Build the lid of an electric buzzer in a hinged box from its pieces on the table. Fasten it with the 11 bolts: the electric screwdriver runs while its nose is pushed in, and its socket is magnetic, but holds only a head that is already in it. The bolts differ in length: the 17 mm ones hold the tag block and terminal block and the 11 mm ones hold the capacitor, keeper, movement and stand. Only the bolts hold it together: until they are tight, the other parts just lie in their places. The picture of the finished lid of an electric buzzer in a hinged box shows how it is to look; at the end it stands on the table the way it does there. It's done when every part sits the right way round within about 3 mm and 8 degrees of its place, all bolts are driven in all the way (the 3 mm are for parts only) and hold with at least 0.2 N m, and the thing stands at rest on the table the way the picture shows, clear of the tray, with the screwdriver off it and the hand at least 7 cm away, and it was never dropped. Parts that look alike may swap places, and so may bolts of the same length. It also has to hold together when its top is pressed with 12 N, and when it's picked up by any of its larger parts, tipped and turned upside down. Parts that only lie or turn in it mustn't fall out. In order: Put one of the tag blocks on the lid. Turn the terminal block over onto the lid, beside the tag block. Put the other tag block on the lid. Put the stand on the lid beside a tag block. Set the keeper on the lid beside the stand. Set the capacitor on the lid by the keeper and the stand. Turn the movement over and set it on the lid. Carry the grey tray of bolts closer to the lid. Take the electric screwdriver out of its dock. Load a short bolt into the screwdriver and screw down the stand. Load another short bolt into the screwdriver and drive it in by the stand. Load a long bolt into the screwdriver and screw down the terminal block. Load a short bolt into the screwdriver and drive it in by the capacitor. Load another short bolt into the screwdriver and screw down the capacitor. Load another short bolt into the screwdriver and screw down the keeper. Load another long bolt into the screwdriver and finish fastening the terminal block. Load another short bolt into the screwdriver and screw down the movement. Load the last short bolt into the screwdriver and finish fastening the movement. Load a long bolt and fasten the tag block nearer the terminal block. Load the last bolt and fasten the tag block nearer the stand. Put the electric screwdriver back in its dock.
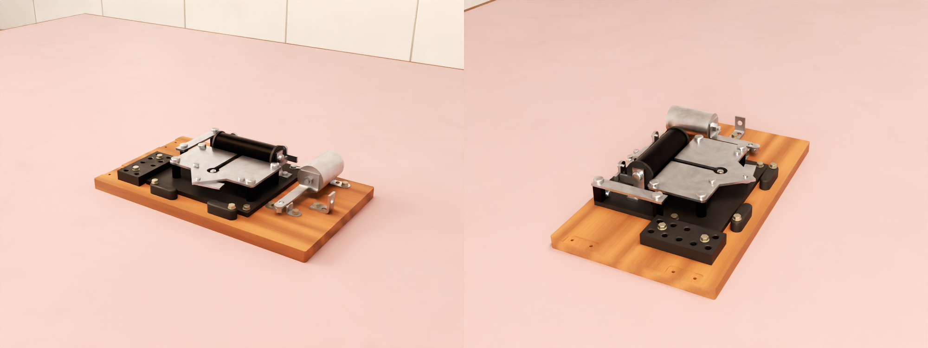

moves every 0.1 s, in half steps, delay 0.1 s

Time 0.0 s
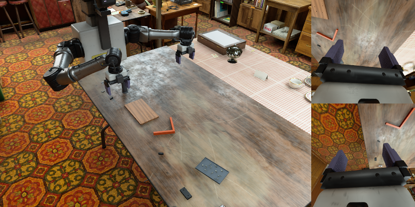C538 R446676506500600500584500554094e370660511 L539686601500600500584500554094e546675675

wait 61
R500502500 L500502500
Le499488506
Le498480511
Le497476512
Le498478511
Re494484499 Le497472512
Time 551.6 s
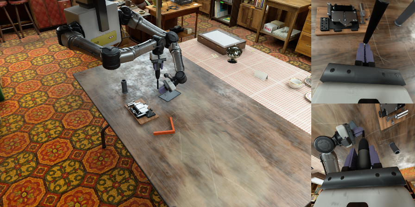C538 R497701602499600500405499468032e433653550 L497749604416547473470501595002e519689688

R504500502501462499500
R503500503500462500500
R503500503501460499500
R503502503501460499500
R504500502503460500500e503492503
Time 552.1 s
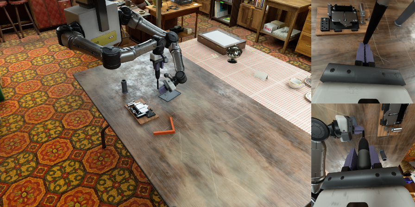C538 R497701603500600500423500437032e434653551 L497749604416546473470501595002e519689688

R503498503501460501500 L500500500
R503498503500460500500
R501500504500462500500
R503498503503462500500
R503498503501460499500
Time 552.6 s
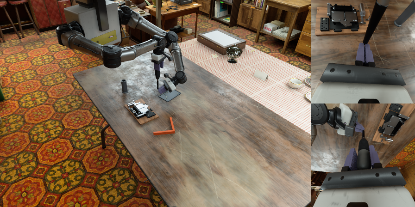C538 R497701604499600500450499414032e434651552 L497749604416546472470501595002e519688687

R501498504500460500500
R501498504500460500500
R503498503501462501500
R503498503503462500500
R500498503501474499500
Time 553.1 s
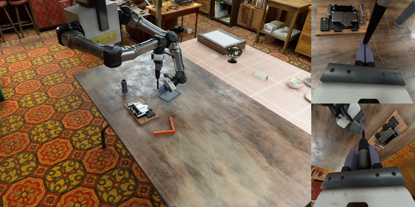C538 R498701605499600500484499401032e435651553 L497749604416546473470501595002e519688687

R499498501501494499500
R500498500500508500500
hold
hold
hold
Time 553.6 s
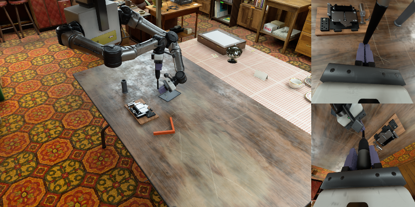C538 R498701605499600499488499401032e435651553 L497749604416546473470501595002e519688687

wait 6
R501498499503508500500
R500496497503524500500
R497496497500536500500
R497496497500540500500e499496496
R497498497501540501500
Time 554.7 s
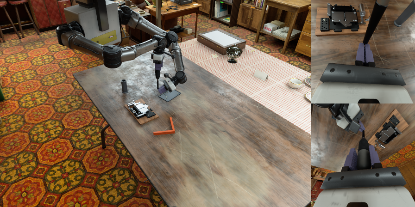C538 R498701604499600500474499404032e435652552 L497749604416546473470501595002e519688687

R500496497500540500500
R499496499500540500500
R499498499501540501500
R497498497501526501500
R500498500501504501500
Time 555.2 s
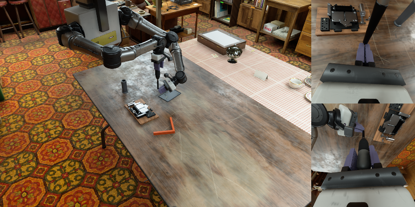C538 R497701604499600500441500420032e434652551 L497749604416546473470501595002e519689688

R501496501501492501500
R500498503
hold
hold
hold
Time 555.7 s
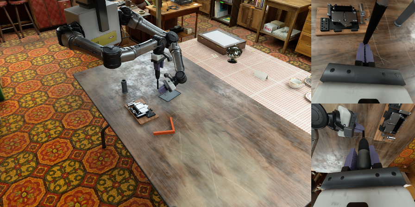C538 R497701604499600500440499420032e434652551 L497749604416546473470501595002e519689688

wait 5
L500502500500500500514
L500502500500500500508
R500496500
hold
hold
hold
hold
R500498500499500499500
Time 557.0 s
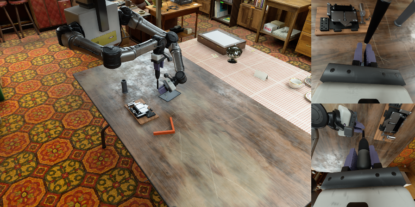C538 R497701604499600501440500420032e434652551 L497749604416546473470501595010e519689688

hold
hold
hold
hold
hold
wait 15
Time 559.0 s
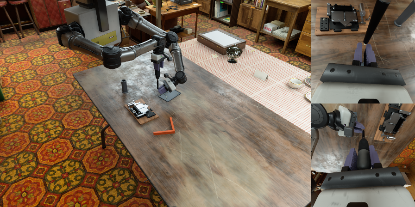C538 R497701604499600500440500420032e434652551 L497749604416546473470501595010e519689688

hold
hold
hold
hold
hold
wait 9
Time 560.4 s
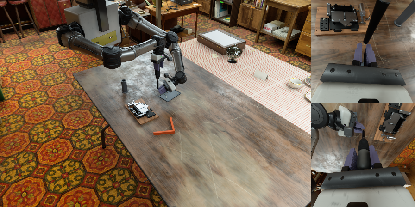C538 R497701604499600500440500420032e434652551 L497749604416546473470501595010e519689688

hold
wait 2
R499488499 L511494503
R496466498 L529484508501500499500
R476464492 L541484511502500484500
R443484480e463486452 L538496514501502463500
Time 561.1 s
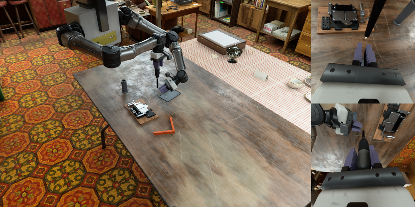C538 R496697604500600500440500420032e434651551 L501747605416548473470501595010e520688688

R410508469 L526508514502506446500e523448519
R401516467 L521514511503508439500
R401518467 L522512509503508436500
R401522467 L522514512505510438500
R401520467 L519510512506510439500
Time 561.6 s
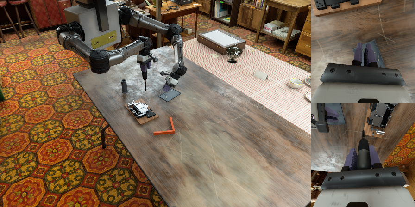C538 R474699596500600500440500420032e421650536 L508750609448583478479512597010e525676692

R401520467 L522510512509512439500
R402522469 L522510512510512438500
R405524469 L522508512513512438500
R420532473 L524508511515512440500e503478462
R450548481 L525510512517514443500
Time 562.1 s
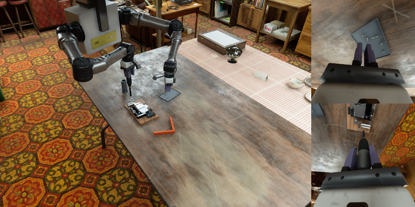C538 R449705587500600500440500420032e401654523 L513752612498599490496510599010e528667688

R478556491 L521520511514512451500
R493554498 L514538506511508465500
R499544501 L507544504506504480500
R500532500 L503536500
R500518500 L501522501501500499500
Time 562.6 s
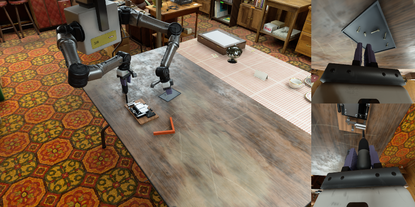C538 R444719586499600500440500420032e394662521 L517760614529596498505501600010e526669679

Le500502492
L500502500
hold
hold
hold
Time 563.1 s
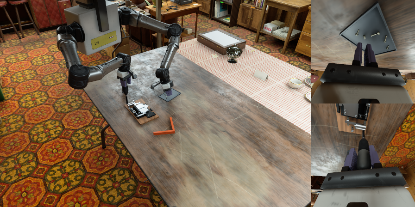C538 R444720586500600500440500420032e394664521 L517761614529596498505500600010e526670678

hold
hold
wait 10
R500500500
R500504500
R500506500
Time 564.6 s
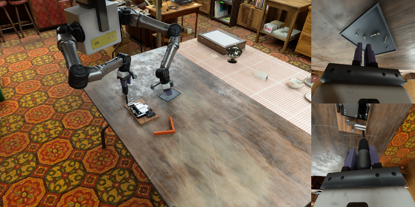C538 R444720586500600500440500420032e394664521 L517761614529596498505500600010e526670678

R500504500
R500504500
R500508500
R500510500
R500508500
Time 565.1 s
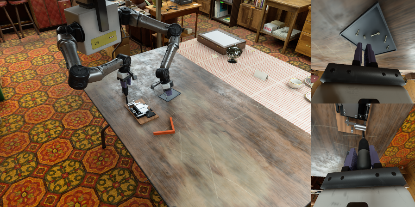C538 R444722586500600500440500420032e394665522 L517761614529596498505500600010e526670678

R500504500
R500498500
hold
hold
hold
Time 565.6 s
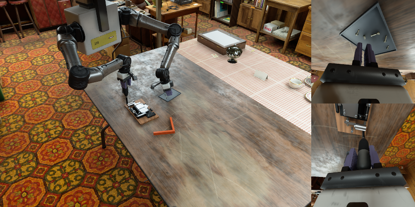C538 R444723586500600500440500420032e394665522 L517761614529596498505500600010e526670678

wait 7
R503500497
hold
R503500497
hold
R497500503
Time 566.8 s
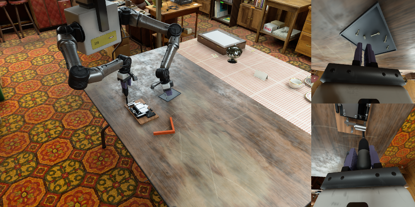C538 R444723586499600500440500420032e394665522 L517761614529596498505500600010e526670678

R491500505
hold
hold
R503500503
R506500503
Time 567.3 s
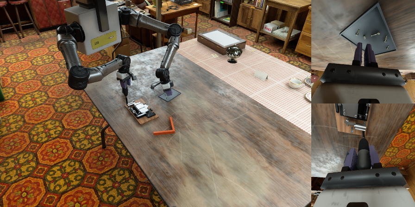C538 R443723586501600499440500420032e393665522 L517761614529596498505500600010e526670678

hold
hold
R497500497
R496500493
R496500493
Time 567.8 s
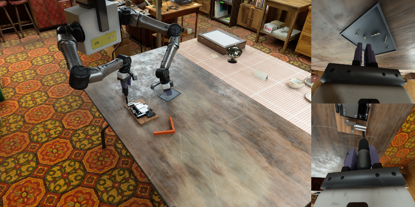C538 R444723586499600499440499420032e394665522 L517761614529596498505500600010e526670678

hold
R500500500
R503500503
hold
hold
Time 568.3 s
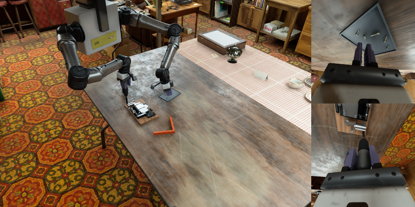C538 R444723586500600500440500420032e393665521 L517761614529596498505500600010e526670678

hold
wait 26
R499508501
R499514501
R500514500
R500510500
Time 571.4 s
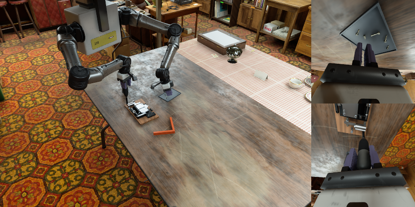C538 R444724586500600500440500420032e393666522 L517761614529596498505500600010e526670678

hold
hold
hold
R499510501 L500502500
L500512500
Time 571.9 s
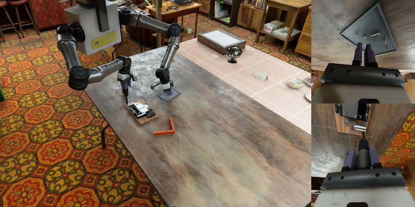C538 R444724586499600500440500420032e393666522 L517761614529596498505500600010e526670678

R499510501 L500522500
L499522501
L499518501
L501510501
L499506501
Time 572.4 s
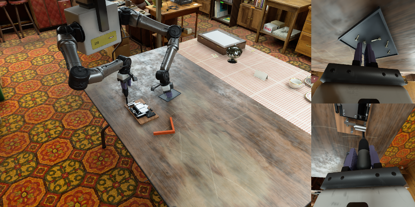C538 R444724586499600500440500420032e393666522 L517766614529596498505500600010e525673677

L499504501
R499510501
L499504501500500500490
hold
hold
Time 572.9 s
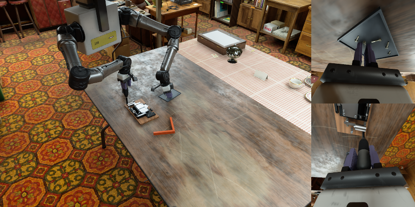C538 R444725586499600500440499420032e394666522 L517766614529596498505500600010e525673677

hold
hold
hold
hold
R499510501
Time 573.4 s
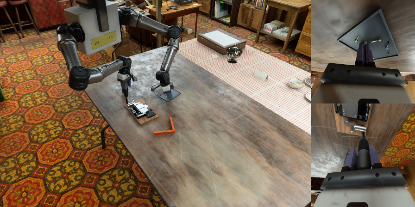C538 R444725586499600500440499420032e394666522 L518766614529596498505500600001e525673677

hold
hold
L499500501
L499482501
L497456500500500503500
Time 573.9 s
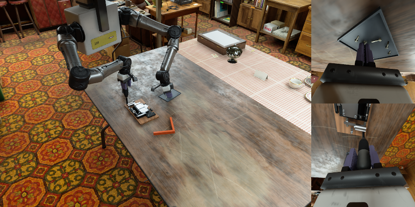C538 R444725586499600500440499420032e394667522 L517766614529596498505500600002e525673677

R500508500 L492444494492498515500e515462522
L483448491486496532500
R500510500 L475464488482496545500
L469482485479494553500
L468494483478494559500
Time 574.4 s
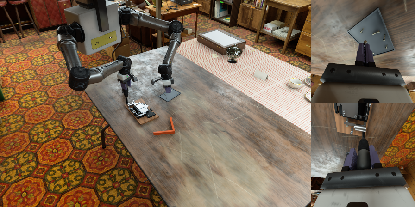C538 R444725586499600500441500420032e393667522 L514755612510599490502509600002e528667684

L468496483480494560500
L469492482481494559500
L469490485481494559500
L469490485483496560500
L469490485485496560500
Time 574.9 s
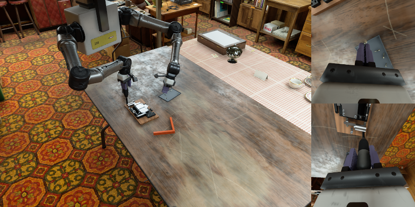C538 R444725586499600500440500420032e393667522 L506753607461588473488524596002e526673692

L468488486485498560500
L469486488485498558500
L476488489489500549500
L483492491493500537500
L492496497497500520500
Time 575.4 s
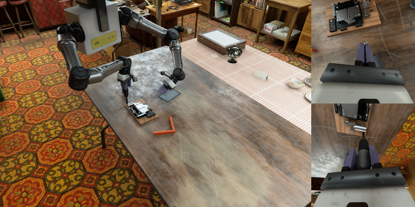C538 R444725586499600500440500420032e394667522 L498750604424554463473526593002e520687693

L497498500
hold
hold
hold
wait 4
R499506501500498500500
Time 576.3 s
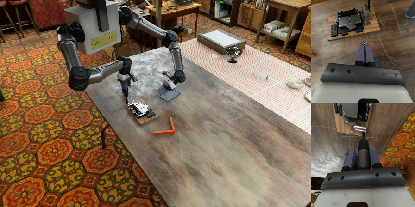C538 R444725586499600500440500420032e394667522 L497749603420546462471525592002e519690692

R499500501500494500500
R500492503500492500500
R501482501500494500500
R501480501
R500482500
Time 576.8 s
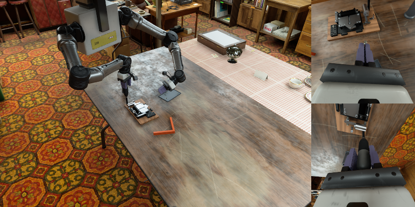C538 R444723586499600500444499417032e394666522 L497749603420546462471524592002e519690692

hold
hold
hold
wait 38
R500482500
R500456500
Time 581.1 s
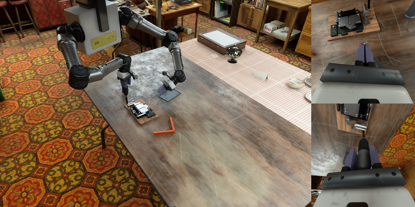C538 R444722586499600500444499417032e394664522 L497749603420546462471525592002e519690692

R501430499
R501414499
R506408500500502500500
R511408503500504500500
R538428514500514500500 L500500500
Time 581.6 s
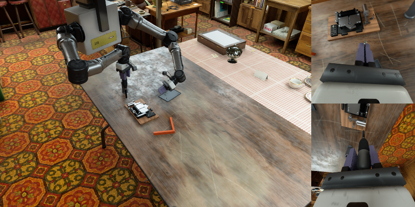C538 R444704586499600500444499417032e395654520 L497749603420546462471525592002e519690692

R573460525500528500500
R599486533500538500500
R606496534500540500500
R608498536501540499500
R608500533501542499500
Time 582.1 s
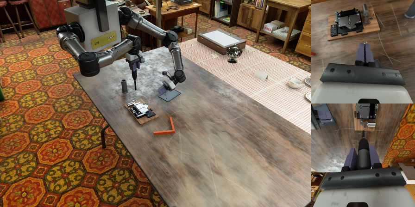C538 R463694592499600500425499434032e411649528 L497749603420546462471524592002e519690692

R607500532499542499500
R607500532499540499500e569494567
R592502528499534499500 Le503494497
R573508522500528500500
R546516514500520500500
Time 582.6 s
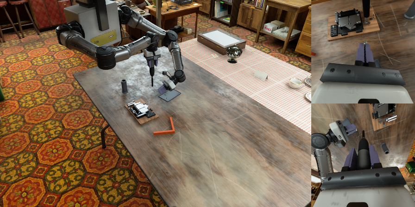C538 R490694601499600501407499464032e429649545 L498749603420546462471525592002e519688692

R522516506e512502516
R508516500
hold
hold
hold
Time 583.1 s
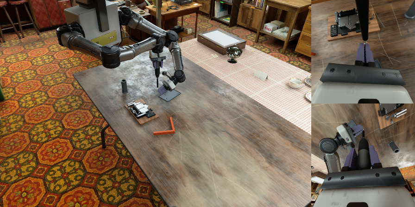C538 R496698603499600501404499472032e433651550 L497749603420546462471525592002e519689692

hold
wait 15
R501504499
R502508496
R500510497
R500508500501502499500
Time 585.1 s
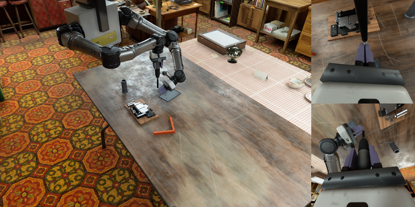C538 R496699602499600501404499472032e433651550 L497749603420546462471525592002e519689692

R500508500
R500506500500500500500
R500502503
R500500506
R498500504 L500498500
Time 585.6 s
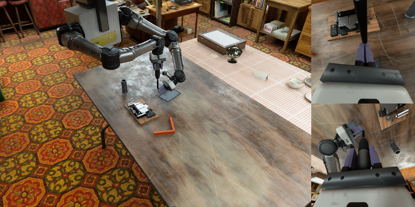C538 R496701602500600501404500472032e433652550 L497749603420546462471525592002e519689692

R497500506 L500498500501500501500
L500500503514500506500
L498500504528500512500
R501498499 L497498506534500512500
L497498506531500512500
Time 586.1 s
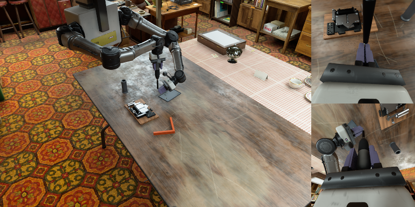C538 R496701603500600500404500472032e433652550 L497749604418547467470514594002e520688690

R501500499 L500498506521500508500
hold
hold
hold
hold
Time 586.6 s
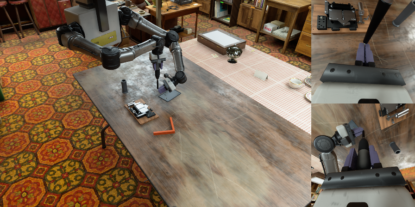C538 R496701603500600501404500472032e433652550 L497749605415547474470498595002e520687687

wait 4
R500500500500498500500
R501500501500486500500
R504500502500470500500
R506500503501462499500
R506500503503460500500
R504500502501460499500
